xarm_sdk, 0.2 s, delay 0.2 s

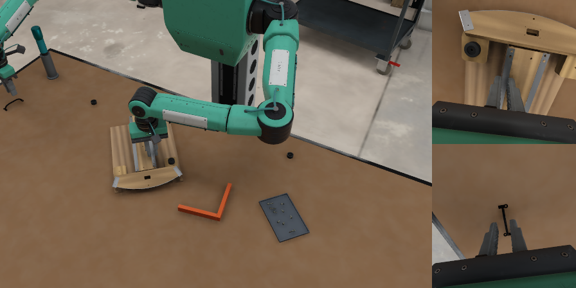R 535 -615 60, -1 0 -100, 19 98 0, 20. L 546 31 63, 0 0 -100, 66 -75 0, 10. Base. Camera 1224 630 1034, -60 -33 -73, -47 88 0
right.set_servo_cartesian([534.9, -614.5, 60.4, -179.9, -0.3, 169.3])
right.set_gripper_position(157)
left.set_servo_cartesian([545.7, 30.6, 63.0, 179.8, -0.1, 41.2])
left.set_gripper_position(80)
base.move(0.0, 0.0, 0.0)

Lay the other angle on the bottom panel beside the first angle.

left.set_servo_cartesian([546.2, 30.5, 60.5, 179.8, -0.1, 41.3])
left.set_gripper_position(67)
base.move(0.0, 0.1, 0.0)
